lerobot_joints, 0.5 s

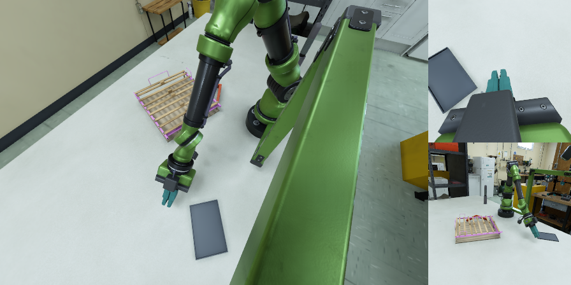R joints -47 30 19 121 -44 -16 11, 158 466 60, 1 69 -72, 97 17 18, 6. Camera 12 444 528, 23 -41 -88, -87 -49 0
{"j1.pos": -47.2, "j2.pos": 30.3, "j3.pos": 18.9, "j4.pos": 121.3, "j5.pos": -43.7, "j6.pos": -16.1, "j7.pos": 11.1, "grip.pos": 7}

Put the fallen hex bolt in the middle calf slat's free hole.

{"j1.pos": -22.3, "j2.pos": 37.9, "j3.pos": 43.3, "j4.pos": 105.8, "j5.pos": -63.0, "j6.pos": 25.1, "j7.pos": -10.3, "grip.pos": 4}
